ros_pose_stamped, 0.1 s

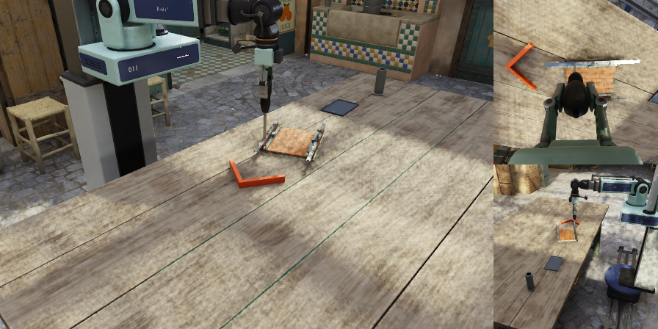R 527 145 196, 0 0 -100, -41 91 0, 37. Base. Camera 1292 -750 610, -60 63 -50, 73 68 0
pose: {position: {x: 0.5274, y: 0.1450, z: 0.1955}, orientation: {x: 0.211, y: -0.978, z: -0.002, w: 0.000}}
gripper: {position: 0.0372}
base: {forward: 0.0000, left: 0.0000, turn_left: 0.000}

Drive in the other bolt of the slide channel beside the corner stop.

pose: {position: {x: 0.5271, y: 0.1453, z: 0.1917}, orientation: {x: 0.211, y: -0.978, z: -0.003, w: 0.002}}
gripper: {position: 0.0000}
base: {forward: 0.0000, left: -0.0001, turn_left: 0.000}
